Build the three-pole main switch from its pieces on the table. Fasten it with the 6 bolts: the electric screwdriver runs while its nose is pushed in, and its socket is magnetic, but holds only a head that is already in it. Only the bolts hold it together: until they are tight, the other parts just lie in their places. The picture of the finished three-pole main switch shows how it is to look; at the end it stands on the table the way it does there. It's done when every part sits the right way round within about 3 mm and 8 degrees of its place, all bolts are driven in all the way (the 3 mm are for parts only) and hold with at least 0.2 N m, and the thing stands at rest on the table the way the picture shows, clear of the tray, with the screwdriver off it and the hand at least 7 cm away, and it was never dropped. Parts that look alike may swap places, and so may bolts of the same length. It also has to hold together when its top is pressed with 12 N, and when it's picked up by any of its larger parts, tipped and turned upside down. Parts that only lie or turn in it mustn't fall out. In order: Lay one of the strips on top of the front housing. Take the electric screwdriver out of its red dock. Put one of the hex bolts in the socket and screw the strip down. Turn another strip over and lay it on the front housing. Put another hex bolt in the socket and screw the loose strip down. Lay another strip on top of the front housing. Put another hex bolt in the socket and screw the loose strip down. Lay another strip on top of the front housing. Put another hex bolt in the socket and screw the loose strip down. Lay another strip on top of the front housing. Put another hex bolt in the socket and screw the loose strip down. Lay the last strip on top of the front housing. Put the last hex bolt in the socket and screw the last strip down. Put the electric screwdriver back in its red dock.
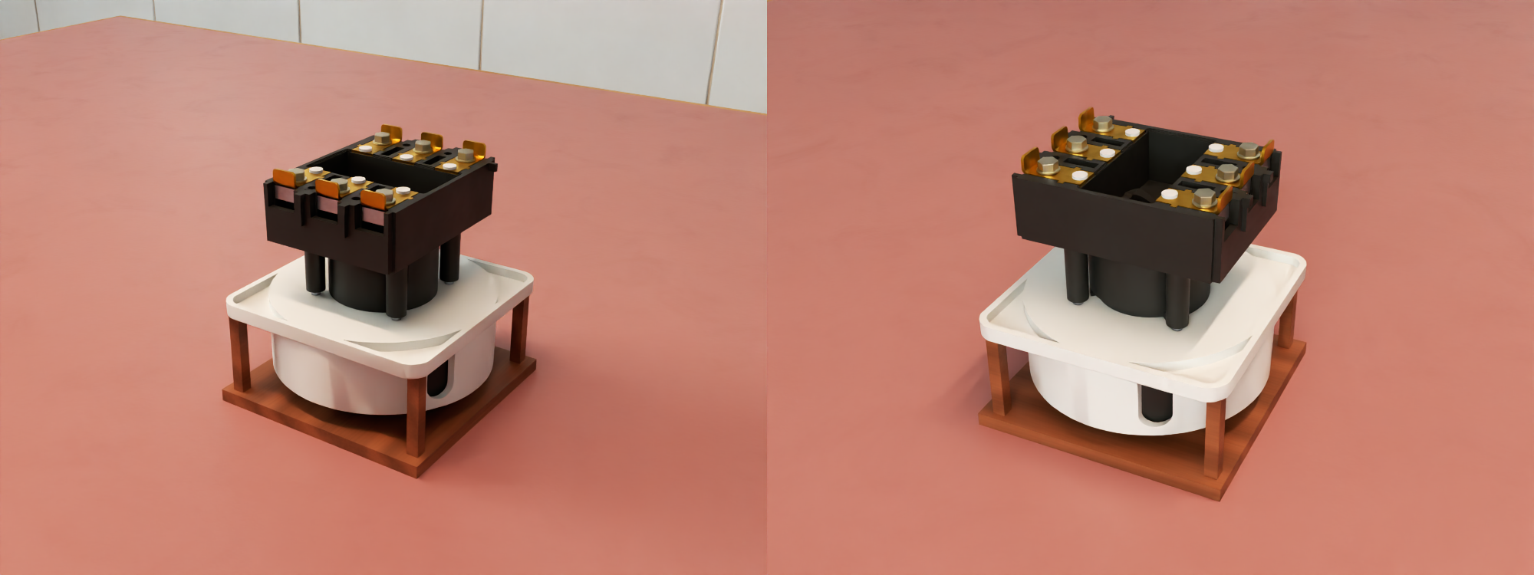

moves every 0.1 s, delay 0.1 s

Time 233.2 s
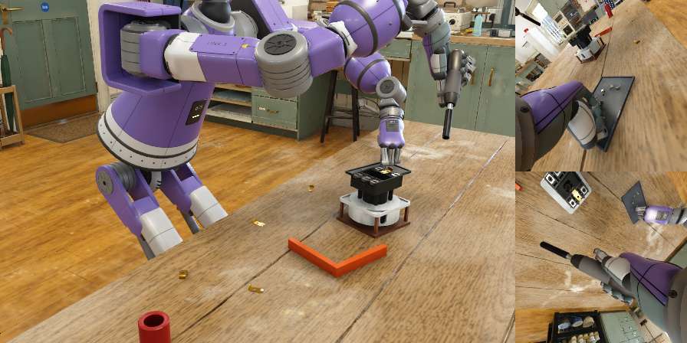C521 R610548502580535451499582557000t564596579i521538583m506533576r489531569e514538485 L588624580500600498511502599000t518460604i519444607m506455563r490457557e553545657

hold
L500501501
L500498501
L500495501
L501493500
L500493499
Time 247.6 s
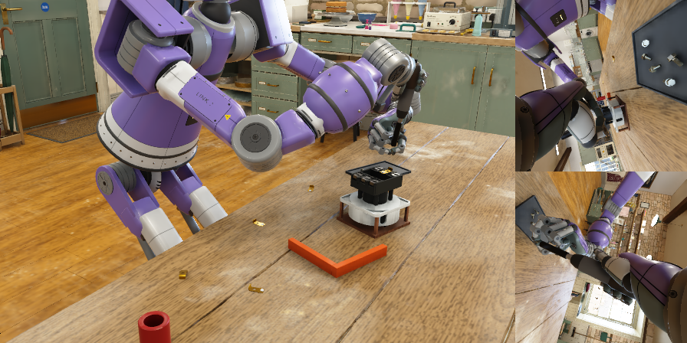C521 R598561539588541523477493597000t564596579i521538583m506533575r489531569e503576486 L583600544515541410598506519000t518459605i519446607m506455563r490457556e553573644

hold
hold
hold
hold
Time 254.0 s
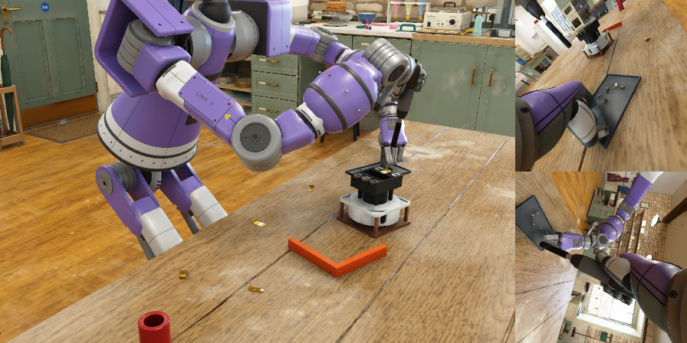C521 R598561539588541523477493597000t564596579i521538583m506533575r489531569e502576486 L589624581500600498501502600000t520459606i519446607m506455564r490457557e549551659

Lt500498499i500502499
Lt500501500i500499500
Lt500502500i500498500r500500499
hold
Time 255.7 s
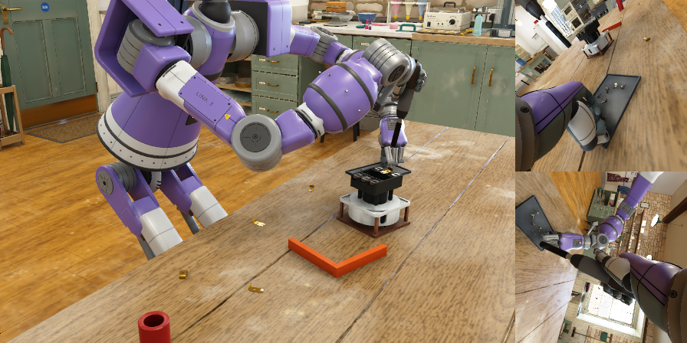C521 R598561539588541523477493597000t564596579i521538583m506533575r489531569e502576486 L589624581500600498501502600006t517467606i518438608m506455572r490460566e549551659

L502481500m500501501
L503480500
L502485500m500501501
L501492500
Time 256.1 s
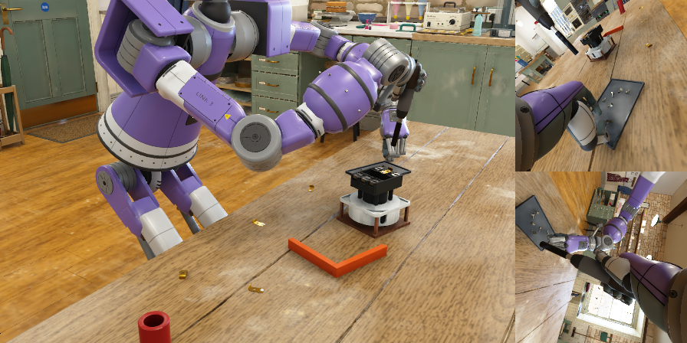C521 R598561539588541523477493597000t564596579i521538583m506533575r489531569e502576486 L590617581500600498501502600005t517467606i518438608m506456573r490460566e549546660

Lm500500501
hold
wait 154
L499503501500501500500
L496509501499503499500
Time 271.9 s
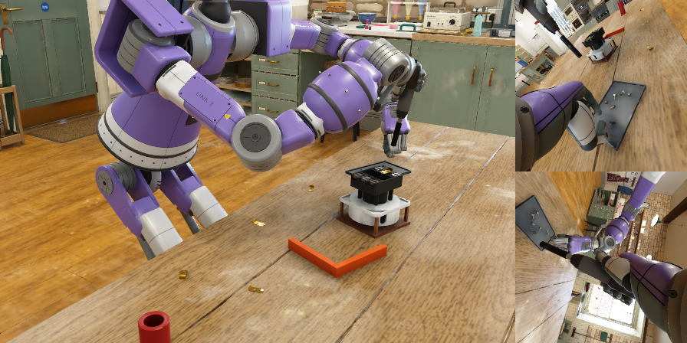C521 R598561539588541523477493597000t564596579i521538583m506533575r489531569e502576486 L590615581500600498501502600005t517467606i518438608m507456574r490460566e549544660

L494513501499504499500
L494514501500504500500
L496514501
L498512500500502500500
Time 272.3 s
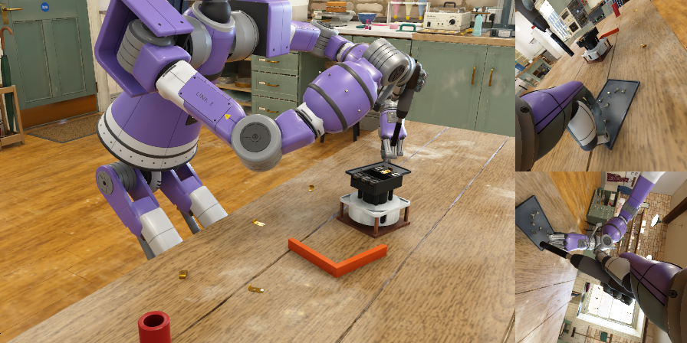C521 R598561539588541523477493597000t564596579i521538583m506533575r489531569e502576486 L588620582500600497506503600005t517467606i518438608m507456574r490460566e549547660

L499509500
L500505500
L500503500
hold
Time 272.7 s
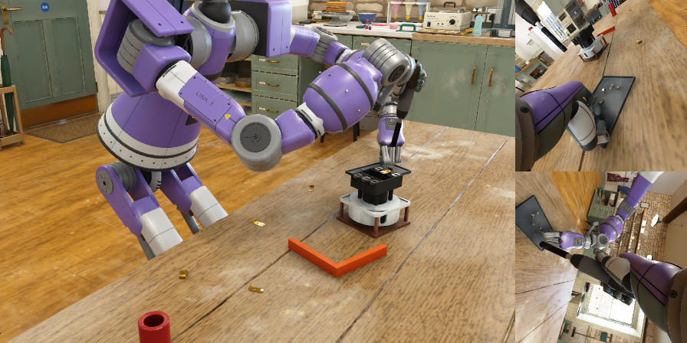C521 R598561539588541523477493597000t564596579i521538583m506533575r489531569e502576486 L588624582500600497507503600005t517467606i518438608m507456574r490460566e548551659

hold
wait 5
L500502500t501501500
hold
L500502500
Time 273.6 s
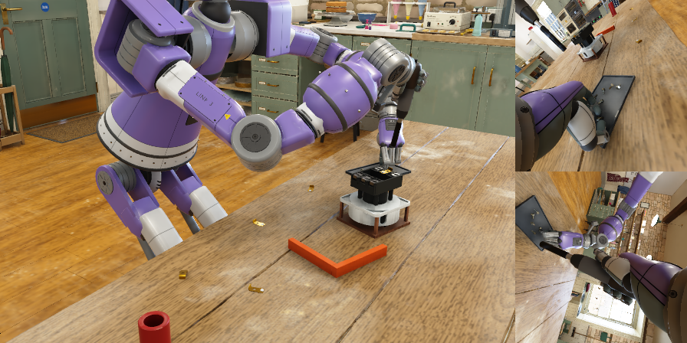C521 R598561539588541523477493597000t564596579i521538583m506533575r489531569e502576486 L588624582500600497507503600005t518468606i518439607m507456574r490460566e548551659

Lt500499501i500502501
Lt500499500i500501500
Lt500496499i500503499m500500498r500500498
Lt500494498i500505498m500500497r500500497
Li501504498m500500497r500500497
Lt501496499i501503499m500500497r500500497
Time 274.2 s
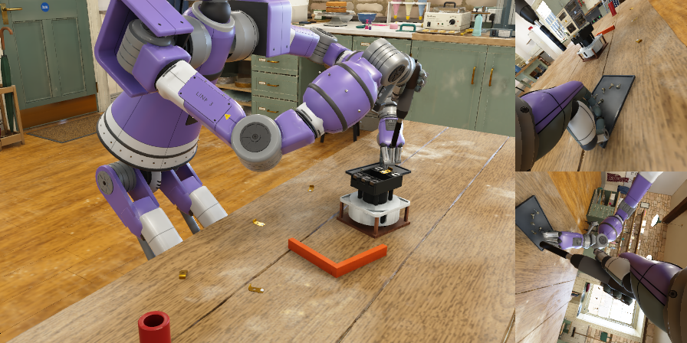C521 R598561539588541523477493597000t564596579i521538583m506533575r489531569e502576486 L588624582500600498507502600000t517464605i519443606m507456572r490460563e548552659

Lt501498500m500500497r500500497
Lt501498500i500502500m500500497r500500497
Lt500498500m500500497r500499497
Lt500498499i500502500m500500497r500499497
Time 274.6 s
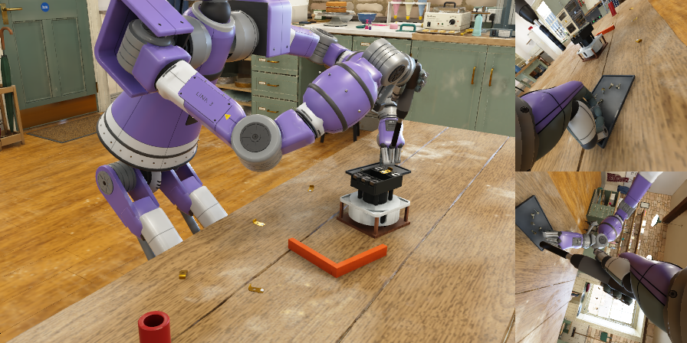C521 R598561539588541523477493597000t564596579i521538583m506533575r489531569e502576486 L588625582500600498507502600000t518461604i519445605m507456568r490460559e548552659

Li500503500m500500497
Lt500497499m500500497r500499498
hold
Lm500499498r500499499
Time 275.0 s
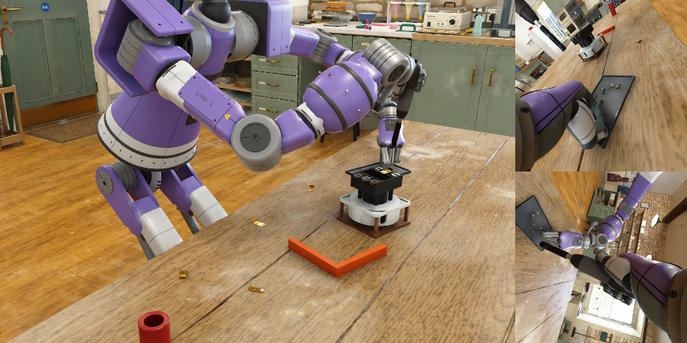C521 R598561539588541523477493597000t564596579i521538583m506533575r489531569e502576486 L588625581500600497507503600000t518460605i519446606m507456564r490458556e548552659

Lt500496499i500503499r500499499
hold
Lt501495498i501505498m500500501r500500501
Lt501489494i502511494m500500502
Lt503483489i504516489m500500501
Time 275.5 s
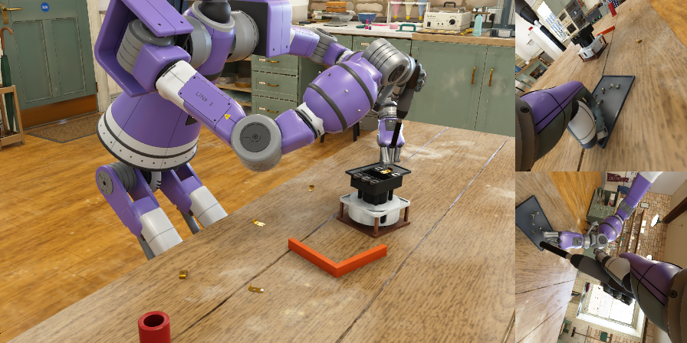C521 R598561539588541523477493597000t564596579i521538583m506533575r489531569e502576486 L588624582500600497507503600000t518460605i519446607m507455563r490457556e548552659

Lt502482488
Li503517488m500500499
Lt503482488r500499499
hold
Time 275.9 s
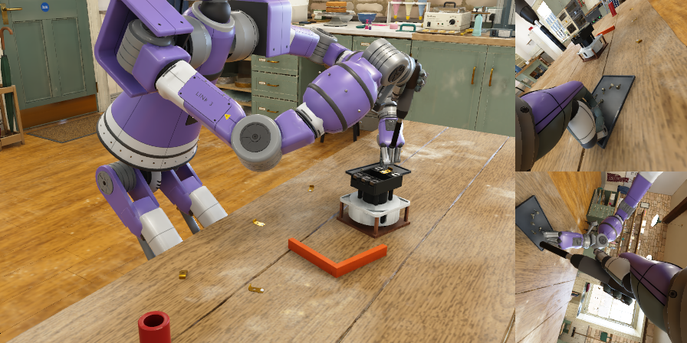C521 R598561539588541523477493597000t564596579i521538583m506533575r489531569e502576486 L588624582500600497507503600000t518459605i519446607m507455564r490457557e548552659

hold
hold
L500498500
L500495500
L500493500
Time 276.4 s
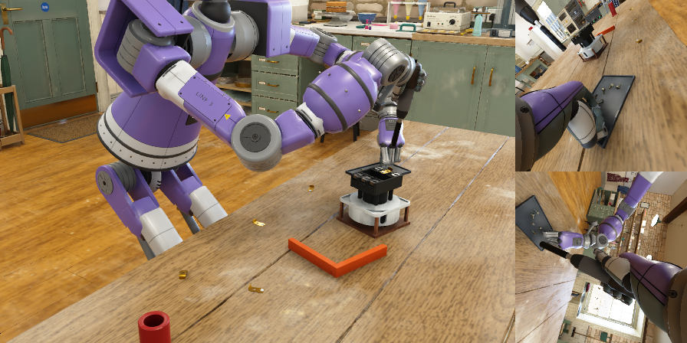C521 R598561539588541523477493597000t564596579i521538583m506533575r489531569e502576486 L588624582500600497507502600000t518459605i519446607m507455563r490456556e548551659

L499494500
hold
L500499500
hold
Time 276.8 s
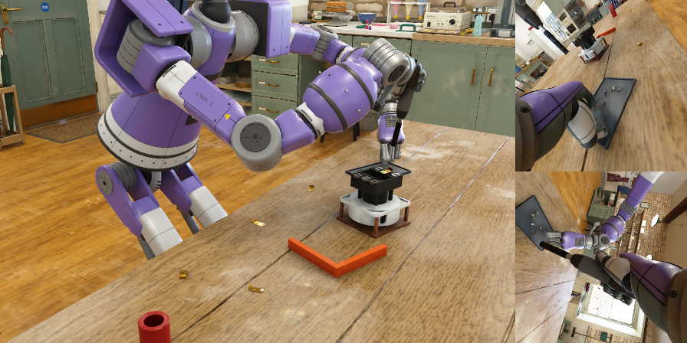C521 R598561539588541523477493597000t564596579i521538583m506533575r489531569e502576486 L588622582500600497507503600000t518459605i519446607m507455563r490456556e549549660

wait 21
Li504517487
hold
hold
hold
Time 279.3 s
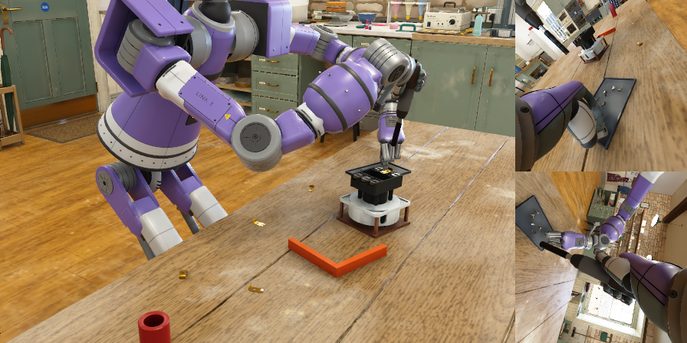C521 R598561539588541523477493597000t564596579i521538583m506533575r489531569e502576486 L588622582500600497507503600000t518459605i519446607m507455563r490456556e549549660

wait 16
Lt502482488
hold
hold
hold
hold
hold
hold
hold
hold
hold
L500498499
L499491497501501500500i504518487
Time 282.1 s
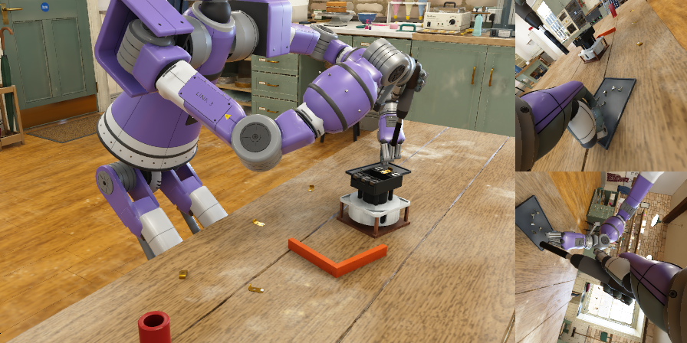C521 R598561539588541523477493597000t564596579i521538583m506533575r489531569e502576486 L588622582500600497507503600000t518459605i519446607m507455563r490456556e549549660

L498484494501503500500
L498483490500508500500
L498487487500514500500
L498491486500518500500
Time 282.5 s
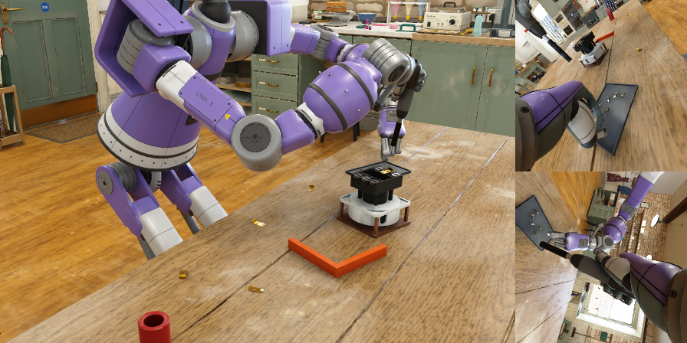C521 R598561539588541523477493597000t564596579i521538583m506533575r489531569e502576486 L587617579500600498513502599000t518459606i519446607m507455563r490456556e549550659

L497492486500519500500
L497493486500518500500
L497494486499519499500
L497495487498519498500
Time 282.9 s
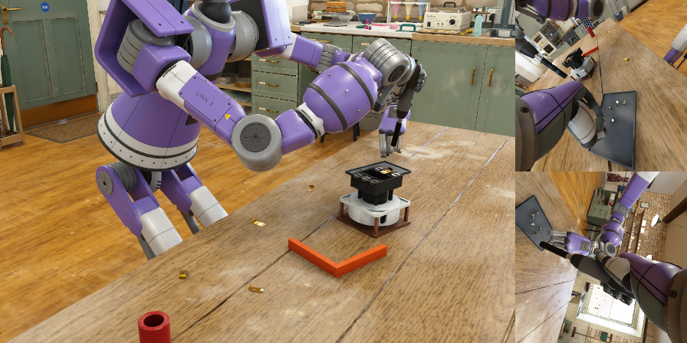C521 R598561539588541523478493597000t564596579i521538583m506533575r489531569e502576486 L586613573500600498539502592000t518459606i519446607m507455563r490456556e553562652

L497494487498518497500
L496495488497517496500i504518486
L496495488495517494500
L497495489493516494500t503482488e504502493
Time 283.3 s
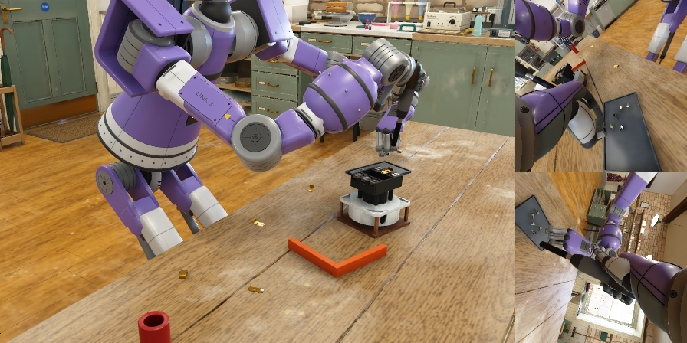C521 R598561539588541523478493597000t564596579i521538583m506533575r489531569e502576486 L585611567503600494562503578000t518459606i519446607m507455563r490456556e556567644

L497495489492515493500
L497496490490514493500
L497496491489513492500
L498496493487511492500
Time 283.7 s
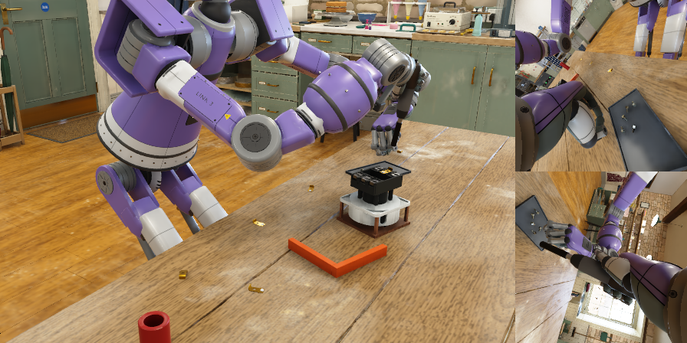C521 R598561539588541523477493597000t564596579i521538583m506533575r489531569e502576486 L584609562511598481579504562000t518459606i519446607m507455563r490456556e557569642

L498497494487510493500
L498498494486509493500
L498498494485509493500
L498498495484508493500
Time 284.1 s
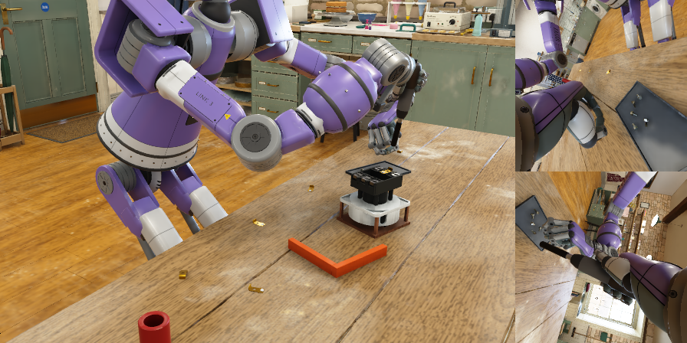C521 R598561539588541524477493597000t564596579i521538583m506533575r489531569e502576486 L584607558517590460588504548000t518459606i519446607m507455563r490456556e555570644

L498499496484508494500
L499500496484507494500
L500500495484506495500
L499499495483507495500
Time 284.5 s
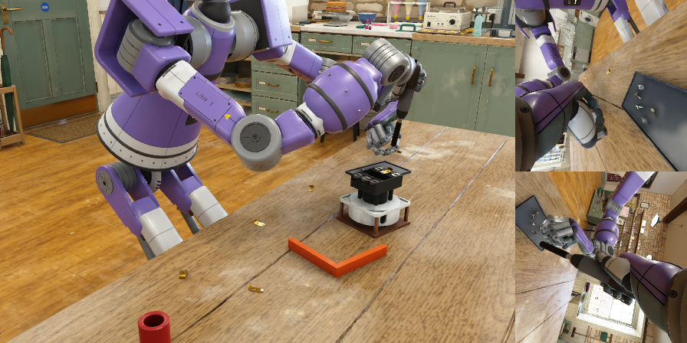C521 R598561539588541524477493597000t564596579i521538583m506533575r489531569e502576486 L583606556520576438593505536000t518459606i519446607m507455563r490456556e551573646

L499499495483506495500
L499500494483505496500
L499499493483505496500
L499497489485505496500
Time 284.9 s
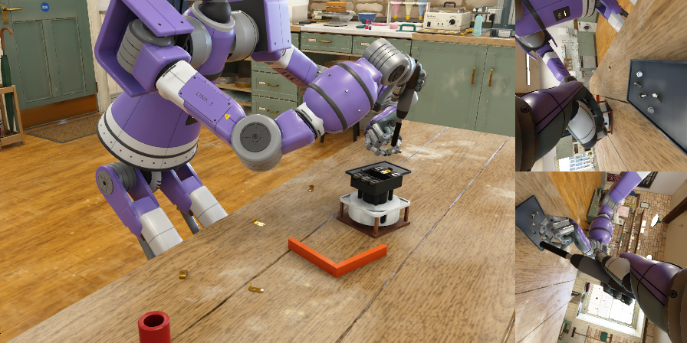C521 R598561539588541524477493597000t564596579i521538583m506533575r489531569e502576486 L583605553518557420596506526000t518459606i519446607m507455563r490456556e547579646

L499495485488504497500e500511488
L500492483493502499500
L501491485
L501493491
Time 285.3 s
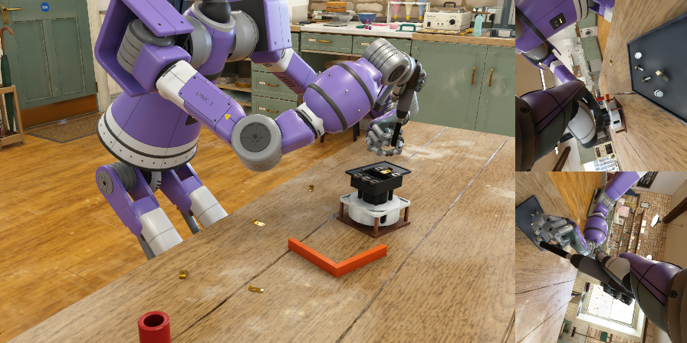C521 R598561539588541523477493597000t564596579i521538583m506533575r489531569e502576486 L583602547515541410598506520000t518459606i519446607m507455563r490456556e546584641

L500497497500500500500
hold
hold
Lt503483489
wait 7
